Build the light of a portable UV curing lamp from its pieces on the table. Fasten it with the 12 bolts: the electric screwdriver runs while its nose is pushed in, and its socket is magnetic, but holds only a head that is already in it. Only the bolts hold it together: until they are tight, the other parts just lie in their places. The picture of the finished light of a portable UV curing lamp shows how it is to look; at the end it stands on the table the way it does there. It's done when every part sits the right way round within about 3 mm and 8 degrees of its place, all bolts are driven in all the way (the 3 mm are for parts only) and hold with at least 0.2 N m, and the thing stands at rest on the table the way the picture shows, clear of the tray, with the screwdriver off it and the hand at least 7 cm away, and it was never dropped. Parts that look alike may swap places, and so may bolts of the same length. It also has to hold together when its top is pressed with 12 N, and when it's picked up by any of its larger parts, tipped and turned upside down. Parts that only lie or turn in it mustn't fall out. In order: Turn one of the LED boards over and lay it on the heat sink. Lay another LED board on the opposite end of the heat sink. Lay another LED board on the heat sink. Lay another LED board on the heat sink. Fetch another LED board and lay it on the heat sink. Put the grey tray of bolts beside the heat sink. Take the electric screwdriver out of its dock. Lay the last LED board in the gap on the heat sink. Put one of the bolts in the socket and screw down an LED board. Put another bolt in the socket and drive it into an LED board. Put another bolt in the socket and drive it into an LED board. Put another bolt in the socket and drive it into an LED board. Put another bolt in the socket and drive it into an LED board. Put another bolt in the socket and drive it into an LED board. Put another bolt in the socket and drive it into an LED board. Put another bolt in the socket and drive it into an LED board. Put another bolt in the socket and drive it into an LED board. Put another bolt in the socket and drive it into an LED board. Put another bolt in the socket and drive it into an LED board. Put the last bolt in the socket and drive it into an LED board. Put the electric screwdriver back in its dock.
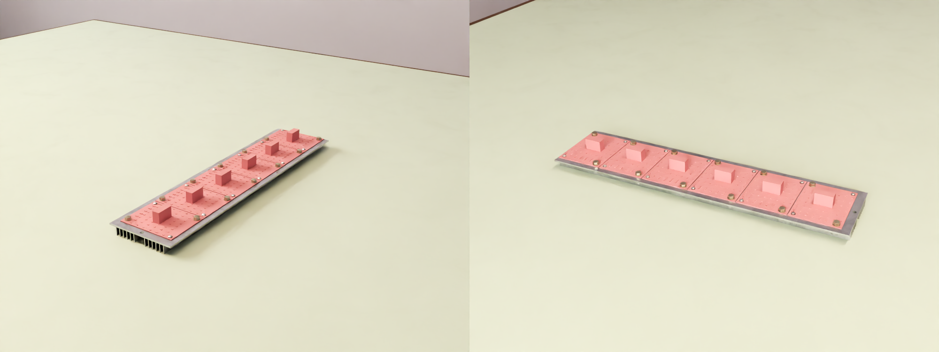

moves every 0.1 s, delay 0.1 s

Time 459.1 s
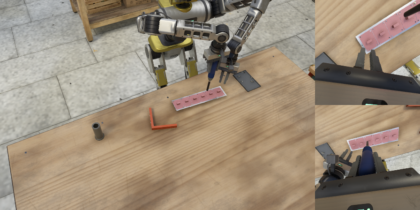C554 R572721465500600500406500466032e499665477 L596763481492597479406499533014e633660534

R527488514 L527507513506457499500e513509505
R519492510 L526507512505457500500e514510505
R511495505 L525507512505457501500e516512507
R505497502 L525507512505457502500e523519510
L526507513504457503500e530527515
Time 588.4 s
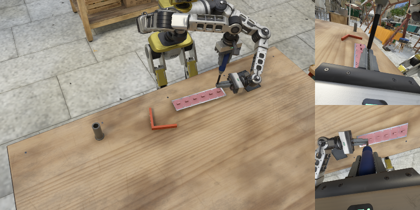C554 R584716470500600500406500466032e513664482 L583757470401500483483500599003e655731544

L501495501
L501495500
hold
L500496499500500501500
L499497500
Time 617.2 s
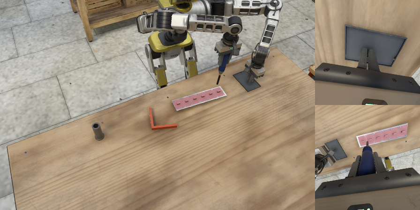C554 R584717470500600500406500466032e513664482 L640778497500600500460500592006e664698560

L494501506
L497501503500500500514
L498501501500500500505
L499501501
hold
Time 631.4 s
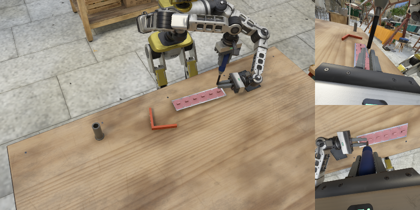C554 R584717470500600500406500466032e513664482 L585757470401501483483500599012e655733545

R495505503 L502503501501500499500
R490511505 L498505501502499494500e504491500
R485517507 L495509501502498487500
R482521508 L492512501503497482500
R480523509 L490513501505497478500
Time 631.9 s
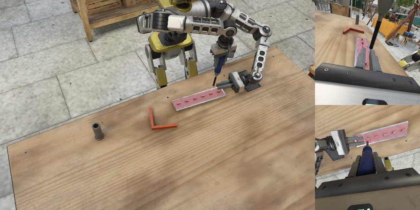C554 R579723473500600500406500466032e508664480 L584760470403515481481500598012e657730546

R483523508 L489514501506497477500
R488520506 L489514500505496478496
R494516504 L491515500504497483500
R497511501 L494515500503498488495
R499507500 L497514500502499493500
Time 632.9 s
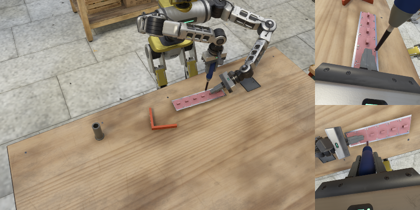C554 R572736476500600500406500466032e501667476 L578772470418554478474500597000e657717540

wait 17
R500500499
R500501499
R500502500
R500502500
R501502500
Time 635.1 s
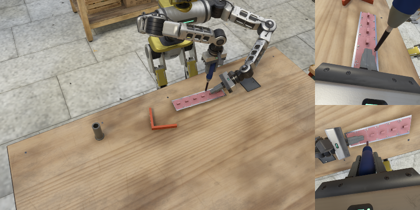C554 R572737476500600500406500466032e501667476 L578772470418554478474500597000e657717540

R501502500
R500502500
R500501500
hold
hold
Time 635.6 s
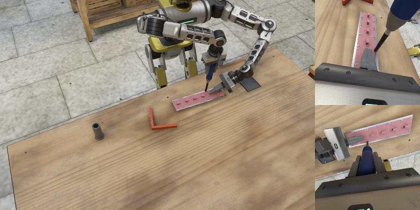C554 R572738476500600500406500466032e502667476 L578772470418554478474500597000e657717540

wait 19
R500500499
R500501499
R500502499
R500504500
R500505500
L500504501
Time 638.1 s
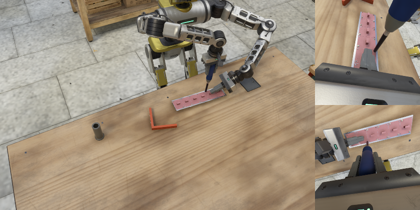C554 R572739476500600500406500466032e502668476 L578772470418554478474500597000e657717540

hold
hold
R500504500
hold
R499504500
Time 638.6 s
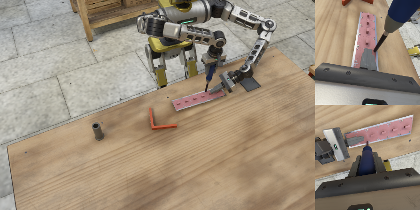C554 R572739476500600500406500466032e502668476 L578772470418554478474500597000e657717540

hold
hold
R500504500
hold
hold
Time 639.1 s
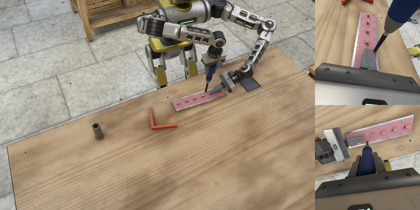C554 R572739476500600500406500466032e502668476 L578772470418554478474500597000e657717540

R499504499
R500505499
hold
hold
R499504500
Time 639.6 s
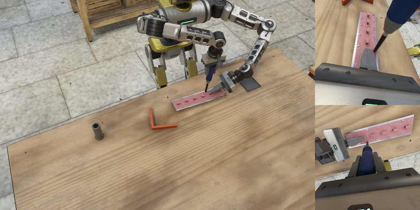C554 R572740476500600500406500466032e502668475 L578772470418554478474500597000e657717540

hold
R499505500
hold
hold
hold
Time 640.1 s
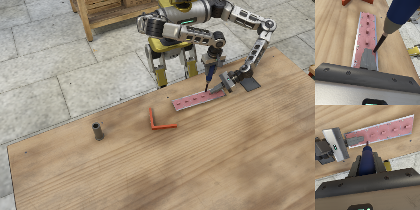C554 R572740476501600500406501466032e502668475 L578772470418554478474500597000e657717540

hold
hold
R500504500
hold
hold
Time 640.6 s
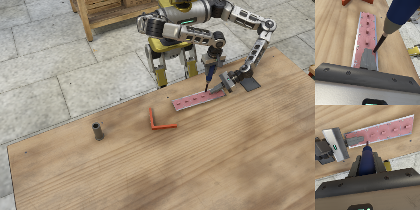C554 R572740476500600500406500466032e502668475 L578772470418554478474500597000e657717540

R500505500
hold
hold
hold
hold
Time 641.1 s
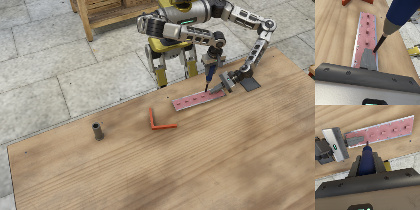C554 R572740476500600500406500466032e502668475 L578772470418554478474500597000e657717540

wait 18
R500503499
R500501499
R500498500
R500494500
R500488500
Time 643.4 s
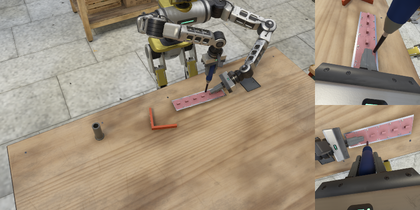C554 R572739476500600500406500466032e502668475 L578772470418554478474500597000e657717540

R500482499 L501503501
R500483499 L501501501e500494499
R500485499 L500497501
R500488500 L499493501
R500492501 L499489501
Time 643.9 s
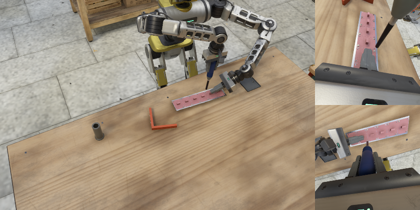C554 R572732475500600500406500466032e501665477 L578772471419554479474500597000e657715540

R500495500 L500489500
R500497500 L500491500
L500495500
L500498500
hold
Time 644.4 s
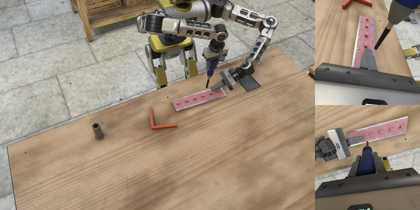C554 R572730475500600500406500466032e501665477 L578767471419554479475500597000e658712541

hold
hold
hold
hold
L500500500
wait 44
R501498499 L502500501500499499500
R504495498 L506499503501498496500
R508490497 L512498505503496492514
R513484495 L522497509504494487507
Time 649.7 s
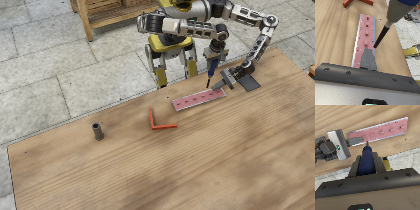C554 R573729475500600500406500466032e501665477 L580767471421558478473500596000e658711541

R517480493 L530495513506492482508
R520478493 L537493515509490478500
R518479493 L542492517511488476510e499461514
R514484495 L544493518513487476500e500476515
R509489497e509498507 L544496519513485477500e502490514
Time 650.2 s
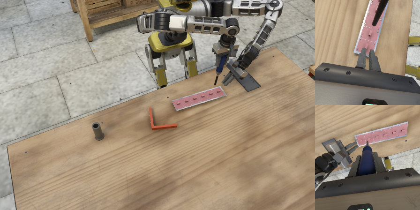C554 R582719471500600500406500466032e510664480 L598763479452585477456500590010e660692548

R504494498 L545499518513481480500e503497513
L545502518512477484500e504500512
L544506518512472488500e505506514
L543509518510468491500
L544512517509465494500e506512516
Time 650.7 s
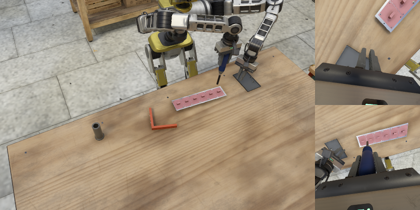C554 R584717470500600500406500466032e513664482 L622764488488598486422499563010e662690556

L543512517509465496500
L540515516509466497500
L535515514508470498500e503512509
L527513511506477499500
L518511508504485499500
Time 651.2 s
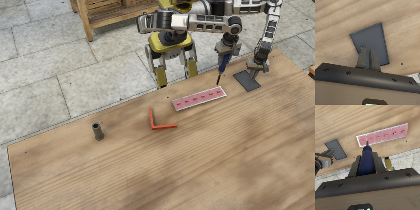C554 R584717470500600500406500466032e513664482 L643772496499600498400499507010e665696563

L509508504502492499500
L503506501
hold
hold
hold
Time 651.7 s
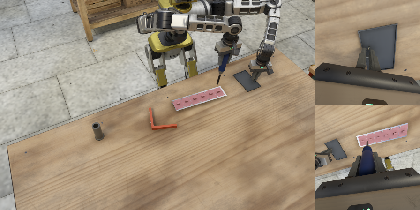C554 R584717470500600500406500466032e513665482 L647775498500600500400500497010e665698564

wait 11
L499500498
L499501493500499500500
L499502489
L499504491
L499505496
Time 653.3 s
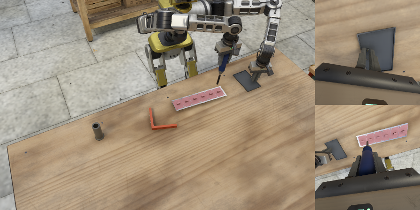C554 R584717470500600500406500466032e513665482 L646775495500600500400500496010e664698561

L500506499
L500506499
L500505499
L500504500
hold
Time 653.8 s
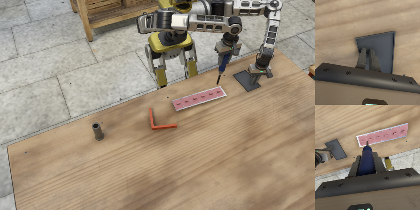C554 R584717470500600500406500466032e513665482 L646778494500600500400500496010e664698559

hold
L500500500500500500490
hold
hold
hold
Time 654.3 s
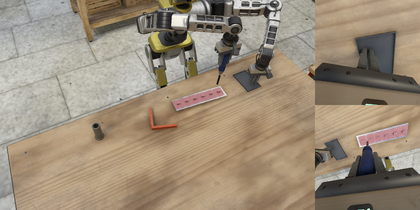C554 R584717470500600500406500466032e513665482 L646779494500600500400500496006e664699559

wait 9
L498499500
L496498499
L496499498
L496501498500500500514
L497501499500500500505
L499500500
